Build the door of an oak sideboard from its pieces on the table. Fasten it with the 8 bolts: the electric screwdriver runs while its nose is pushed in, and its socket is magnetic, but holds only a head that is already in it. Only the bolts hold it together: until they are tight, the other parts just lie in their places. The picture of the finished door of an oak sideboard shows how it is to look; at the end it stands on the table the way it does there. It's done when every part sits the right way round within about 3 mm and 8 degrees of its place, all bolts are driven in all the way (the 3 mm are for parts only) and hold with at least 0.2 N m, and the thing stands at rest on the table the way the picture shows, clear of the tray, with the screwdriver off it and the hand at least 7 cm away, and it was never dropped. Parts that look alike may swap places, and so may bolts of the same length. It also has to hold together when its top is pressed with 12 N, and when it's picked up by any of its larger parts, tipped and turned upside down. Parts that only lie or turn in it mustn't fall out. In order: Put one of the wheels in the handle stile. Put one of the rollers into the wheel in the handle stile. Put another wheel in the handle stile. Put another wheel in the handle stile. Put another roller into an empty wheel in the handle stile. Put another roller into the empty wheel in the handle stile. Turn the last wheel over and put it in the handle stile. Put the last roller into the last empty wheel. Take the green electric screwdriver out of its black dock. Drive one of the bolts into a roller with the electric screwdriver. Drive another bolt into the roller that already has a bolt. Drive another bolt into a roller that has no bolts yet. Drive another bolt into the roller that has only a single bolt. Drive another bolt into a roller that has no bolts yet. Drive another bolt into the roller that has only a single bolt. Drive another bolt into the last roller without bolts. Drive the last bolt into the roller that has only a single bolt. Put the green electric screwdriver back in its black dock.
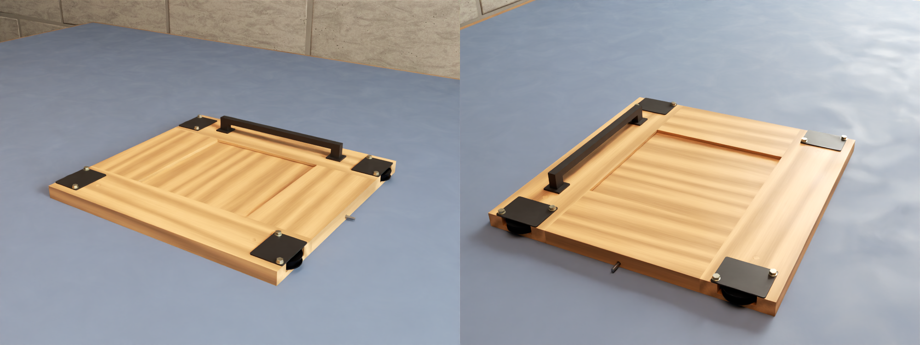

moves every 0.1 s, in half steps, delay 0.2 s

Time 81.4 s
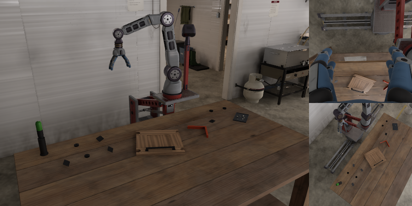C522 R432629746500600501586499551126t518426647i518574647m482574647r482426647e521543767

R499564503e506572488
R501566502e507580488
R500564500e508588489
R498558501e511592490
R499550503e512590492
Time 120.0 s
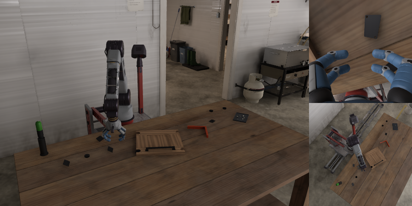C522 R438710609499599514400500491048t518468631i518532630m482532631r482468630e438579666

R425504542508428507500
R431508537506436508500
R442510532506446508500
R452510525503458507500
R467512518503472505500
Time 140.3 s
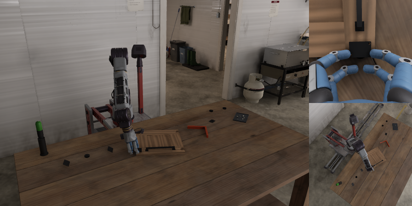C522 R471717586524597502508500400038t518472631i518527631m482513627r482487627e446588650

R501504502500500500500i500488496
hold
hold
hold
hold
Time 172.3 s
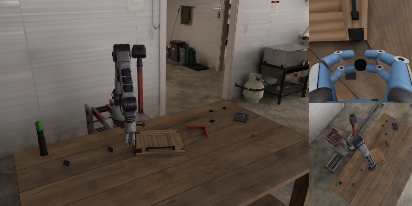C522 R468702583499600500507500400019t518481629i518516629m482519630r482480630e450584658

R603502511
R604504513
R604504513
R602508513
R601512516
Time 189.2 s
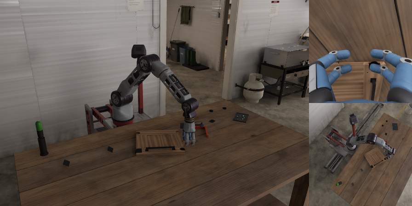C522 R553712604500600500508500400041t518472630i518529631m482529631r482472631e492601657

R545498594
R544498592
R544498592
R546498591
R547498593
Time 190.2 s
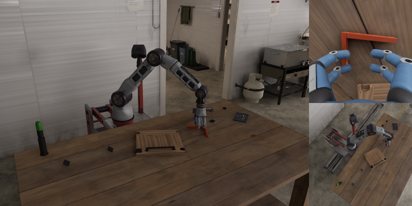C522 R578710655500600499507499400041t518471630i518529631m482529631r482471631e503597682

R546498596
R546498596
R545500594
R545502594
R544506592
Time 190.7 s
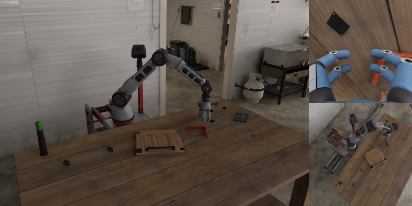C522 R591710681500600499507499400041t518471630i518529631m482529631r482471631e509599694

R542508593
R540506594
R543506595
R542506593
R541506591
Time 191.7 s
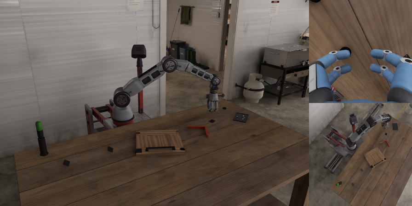C522 R613713728500600499507499400041t518471630i518529631m482529631r482471631e525617718

R515514526
R508514512
R502508504
hold
R500500500
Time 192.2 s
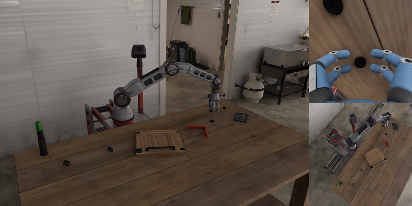C522 R619716738500600499507499400041t518471630i518529631m482529631r482471631e530625723

hold
R500500500501500502500
R500500500
hold
hold
hold
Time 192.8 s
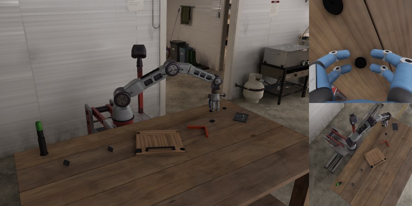C522 R619717738500600500507500400041t518471630i518529631m482529631r482471631e530626723

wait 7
R500502500
R500510500
R500516500
R500516500500498500500
R501510502
hold
hold
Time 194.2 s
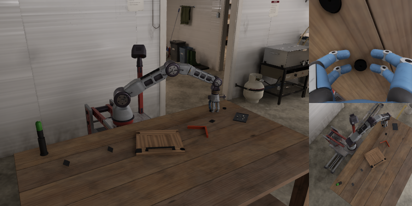C522 R619720738499600500507500400041t518471630i518529631m482529631r482471631e530627723

Rt500504500i500498500m500498500r500502500
Rt500503500i500499500m500499500r500501500
Rt500504499i500496498m500496498r500505498
Rt500503499i500495498m500495498r500505498
hold
Rt500502499i500497499m500497499r500503499
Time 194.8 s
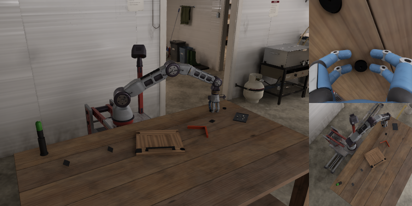C522 R619720738500600500508500400036t518475630i518527630m482527630r482473630e531627723

Rt500502500i500498500m500498500r500502500
Rt500502500i500498500m500498500r500502500
hold
Rt500502500i500497500m500497500r500503500
Ri500498500m500498500r500502500
Rt500502500i500498500m500498500r500502500
Rt500503500i500498500m500497500r500503500
Ri500497500m500496500
Rr500504500
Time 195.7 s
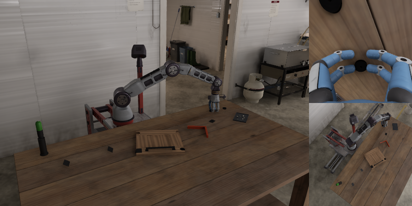C522 R619720738500600500508500400023t518481629i518520629m482521629r482480629e531627723

Rm500496499r500503499
Rr500503499
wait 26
R500500500
R499490498
R497480495
R497474484
R495474467
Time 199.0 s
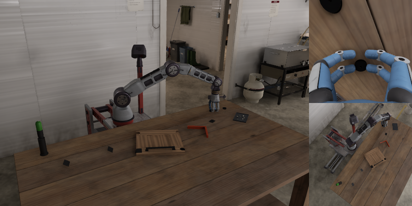C522 R619719738499600500508500400018t518483629i518517629m482520630r482480630e530627723

R491476444
R484480425
R480484412
R475486406
R468488405
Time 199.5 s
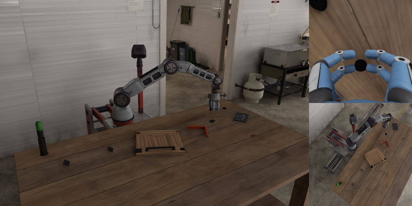C522 R617713729500600500508500400018t518483629i518517629m482520630r482480630e527620717

R462488407
R462488407
R460488408
R452492410
R445494413
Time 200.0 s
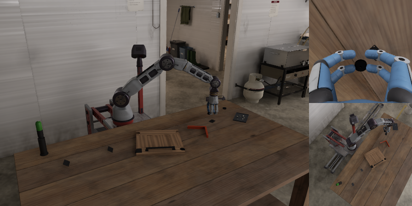C522 R607709702500600500508500400018t518483629i518517629m482520630r482480630e520610705

R441496418
R438498421
R432500424
R429500425498502501500
R425500427
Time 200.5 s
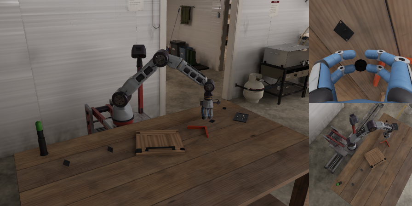C522 R594708681500600500508500400018t518483629i518517629m482520630r482480630e510600694

R423500431
R419500437
R417502442
R414504446
R414506450
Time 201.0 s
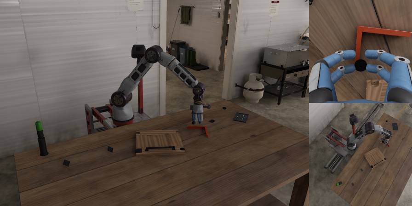C522 R571708660500600500507500400018t518483629i518517629m482520630r482480630e498592686

R419508461
R428514470
R443518478
R459522484
R478522491498500501500
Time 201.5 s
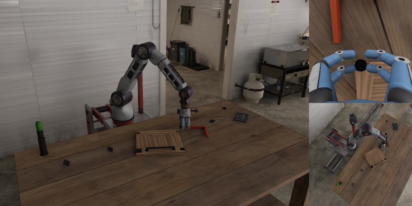C522 R549710648500600500507500400018t518483629i518517629m482520630r482480630e486586682

R492520497
hold
R500502500
hold
hold
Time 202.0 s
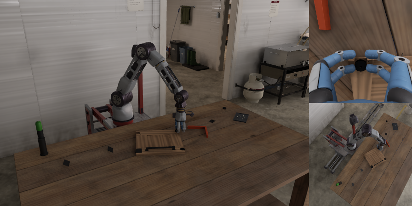C522 R543715646499600499507500400018t518483629i518517629m482520630r482480630e485586680

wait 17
R502502499
R502504499499498498500
R500506500
R500506500
R500506500
R500504500
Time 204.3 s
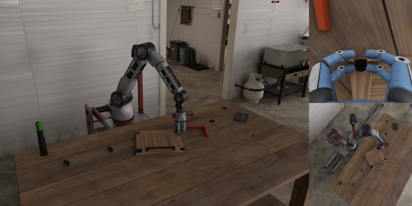C522 R543716646500600499508499400018t518483629i518517629m482520630r482480630e485586680

R500504500
hold
hold
hold
hold
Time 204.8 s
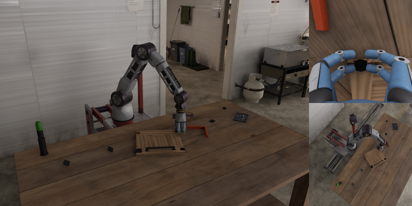C522 R543717646500600499508499400018t518483629i518517629m482520630r482480630e486586680

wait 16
Rt500499500i500502500m500499499r500502499
Rt500495501i500505501m500502500r500498500
Rt500492501i500508502m500505501r500494501
Rt500493501i500507502m500506501
Rr500495501
Rt500498500
Rr500499500
hold
hold
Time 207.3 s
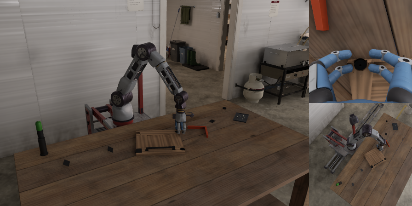C522 R543717646500600499508499400035t518474630i518525631m482526630r482474631e486586680

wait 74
R500498500
R500492500
R500486500
R504482505500490500500
R509482509500478500500t500502500i500498500m500499500r500501500
R515486517500462500500t500506500i500495500m500495500r500505500
R521492525500446500500i500495500m500492500
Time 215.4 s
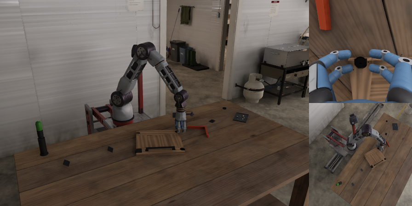C522 R544714646500600499511499401035t518474630i518525631m482526630r482474630e485586681

R526492532500432500500i500495500m500495500r500505500
R529492533500422500500t500502500i500495500m500495500r500505500
R529494533500418500500i500495500m500496500r500505500
R526496532500418500500t500502500i500497500
R524496531500418500500t500503500
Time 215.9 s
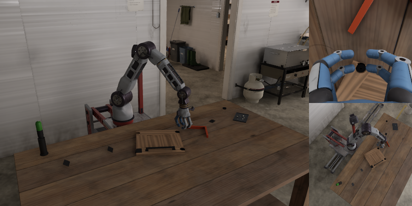C522 R549712652500600499554499416024t518480630i518520631m482520630r482479630e486585684

R525496530500416500500t500501500i500497499m500498499r500502499
R525496528500416500500t500503498i500493497m500493497r500507497
R525496528500418500500t500506496i500489494m500489494r500512494
R524498526500418500500t500501501i500502501m500502501r500499501
R525498524500416500500i500506503
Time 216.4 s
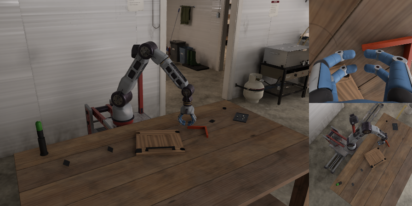C522 R556710661500600499599499486015t518483630i518514630m482514629r482485629e489586688

R525500519500416500500
R527500518500418500500
R526500517500418500500
R526498517501416502500
R529498515503418505500
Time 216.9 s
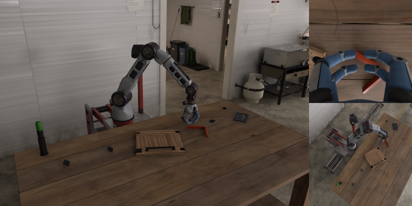C522 R563710667500600500580500560015t518484631i518515631m482516630r482485630e493588690

R531498514504420509500
R532498511505422515500
R531496510503424521500
R531496510500428527500
R534496510495432531500
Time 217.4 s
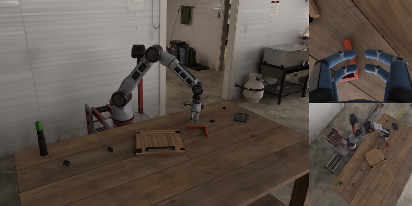C522 R571709671492600501517500599016t518484631i518516631m482516630r482485630e501593690

R535498512490436531500
R532498511486440531500
R530496512482442531500
R531498514479442530500
R532498516477444526500
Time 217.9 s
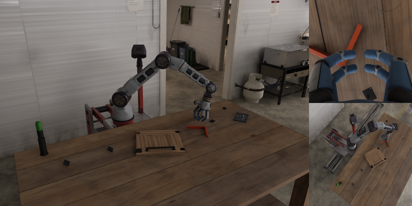C522 R579708673470595487460500592016t518484631i518516631m482516630r482485630e516606696

R532500516474446524500
R530500517470446521500
R528500518469446519500
R527500518469448515500
R527502518469448510500
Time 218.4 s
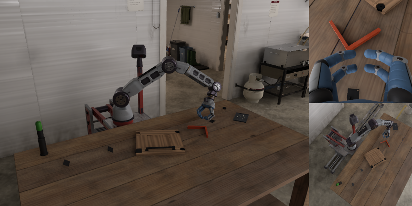C522 R587707675463579450419500559016t518484631i518516631m482516630r482485630e525616709

R526500521469448506500
R526500521470448503500
R525500519471448500500
R525502519472448498500
R525502519474448497500
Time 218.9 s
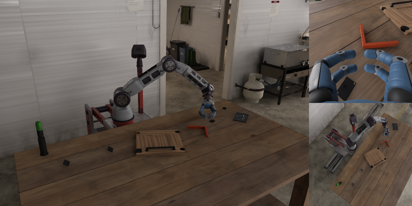C522 R596706680493554416400500509016t518484631i518516631m482516630r482485630e525617721

R522504518478446495500
R522504518480446492500
R523502516483446493500
R522504514488450493500
R519504511493454495500
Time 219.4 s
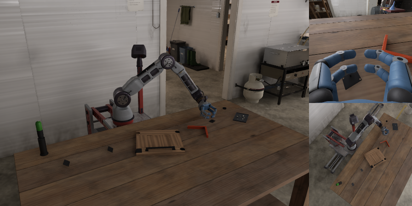C522 R604706685533536412406500465016t518484631i518516631m482516630r482485630e521613726

R516508510496460495500
R511510510498468496500
R508514507499478498500
R505514502500488500500
R503512501
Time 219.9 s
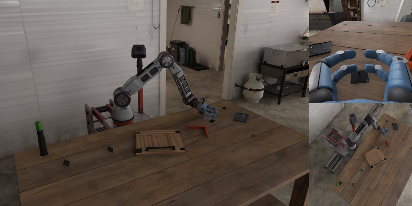C522 R610708689570526433431500428016t518484631i518516631m482516630r482485630e519610723

R500504500500498500500
hold
hold
hold
hold
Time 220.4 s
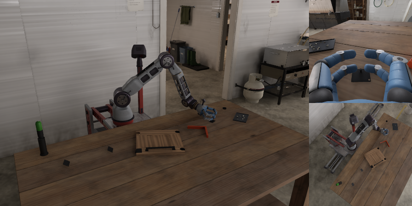C522 R611710690573526437435500424016t518484631i518516631m482516630r482485630e520611722

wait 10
R500506500
R502512499
R502514499
R500514500
R498512501
R500508500
R500504500
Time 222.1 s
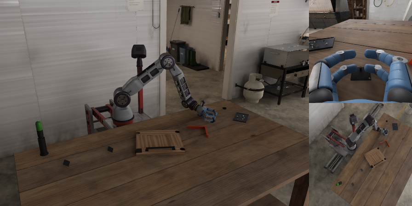C522 R611713690573526437435500424016t518484631i518516631m482516630r482485630e522613722

hold
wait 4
Rt500504500i500497500m500498500r500502500
Rt500506500i500495500m500495500r500505500
Rt500506500i500495500
Rt500504500i500495500m500495500r500505500
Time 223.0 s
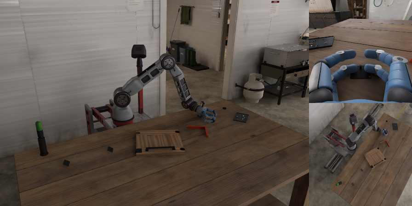C522 R611714690573526437435500424014t518485631i518515631m482516630r482485630e522614722

Rt500503500i500495500m500495500r500505500
Rt500503500i500495500m500495500r500505500
Rt500504500i500495500m500495500r500505500
Rt500500499i500499500m500499500r500501500
Rt500501498i500497497m500497497r500503497
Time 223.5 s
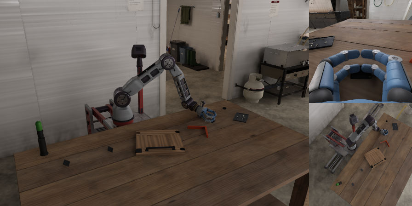C522 R611714690573526437435500424001t518492631i518508631m482509630r482491631e522614722

Rt500502497i500495496m500494496r500506496
Rt500503498i500494496m500494496r500506496
Rt500503498m500493496r500507496
Rt500504497i500494496m500492495r500508495
hold
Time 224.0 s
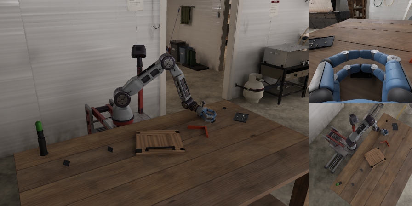C522 R611714690573526437435500424000t518493629i518505629m482508630r482492631e522614722

Rt500504498
Ri500494497
Rt500503498
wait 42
R500494500
R500490500
R500484500
R500482500501504502500
R500480500502510504500
R501484502504518505500
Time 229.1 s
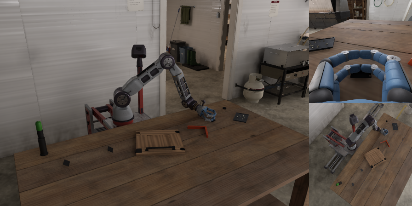C522 R611712690573526437435500424000t518493629i518505629m482508630r482492631e521612722

R499490503508530507500
R498494501511540510500
R498498501514546511500
R498500501516550510500
R497502504520554508500
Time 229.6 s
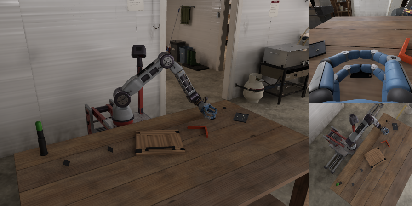C522 R610708689553535423417500443000t518493629i518505629m482508630r482492631e520611725

R495504503520556508500
R495504503520556506500
R495504503521554503500
R495502503521554501500
R493502503520556499500
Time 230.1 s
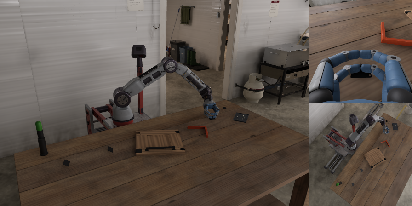C522 R608709689513550414401500486000t518493629i518505629m482508630r482492631e526621727

R491504504521558497500
R490504503522558494500
R491502504521560492500
R491502504520560491500
R490504507521562488500
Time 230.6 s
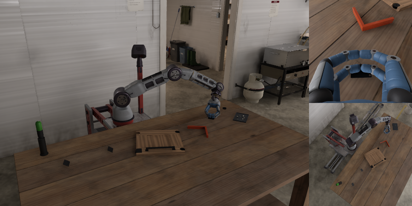C522 R604711691469568434410500543000t518493629i518505629m482508630r482493631e535634722

R490502507519564484500
R491502509516564483500
R492504511513564481500
R493504512512566479500
R493502514509568478500
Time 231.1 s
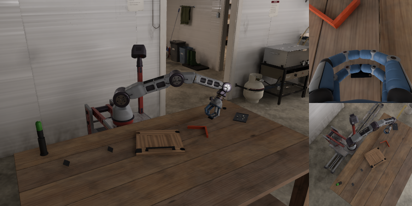C522 R601712695451582471448500586000t518493629i518505629m482508630r482493631e539642711

R494502516506568475500
R494502516503568474500
R495502518500570473500
R497504517497570475500
R500502518492572475500
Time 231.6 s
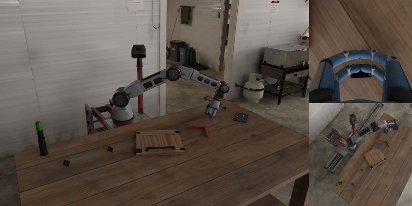C522 R600713700464593503509500600000t518493629i518505629m482508630r482493630e533629703

R501504517490572474500
R504504518486572476500
R506504517483572479500
R508504516481570483500
R507504514481566487500
